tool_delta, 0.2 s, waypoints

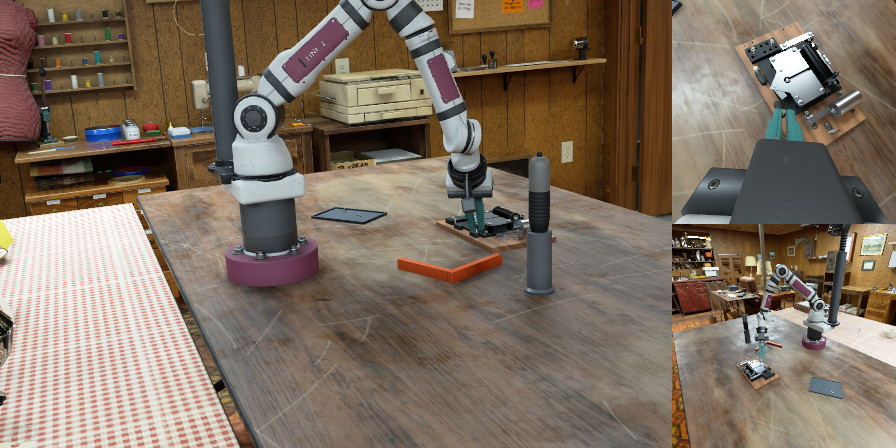R 246 407 1526, 18 80 58, 96 -2 -27, 6. Camera 450, -2 25 97, 100 7 0

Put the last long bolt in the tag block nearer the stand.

R499500500500500500501
